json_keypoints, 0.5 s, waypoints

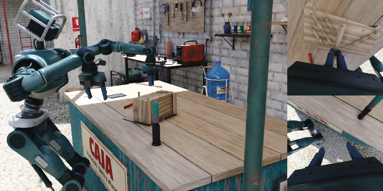R 391 -325 274, 11 32 -94, 94 -34 -1, 70. L 632 202 217, 0 0 -100, -63 -78 0, 11. Base. Camera 655 -1640 599, -4 97 -24, 100 3 -3
{"right": {"points": [377.8, -364.0, 387.1, 348.9, -309.8, 274.6, 433.6, -340.5, 274.1]}, "left": {"points": [631.9, 201.8, 336.8, 622.3, 189.8, 216.8, 641.8, 213.9, 216.8]}, "base": [0.0, 0.0, 0.000]}

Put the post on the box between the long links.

{"right": {"points": [377.7, -363.1, 387.2, 348.7, -309.1, 274.6, 433.4, -339.7, 274.1]}, "left": {"points": [631.4, 202.5, 337.2, 625.2, 194.4, 217.2, 638.0, 210.3, 217.2]}, "base": [0.9, -4.8, -0.040]}
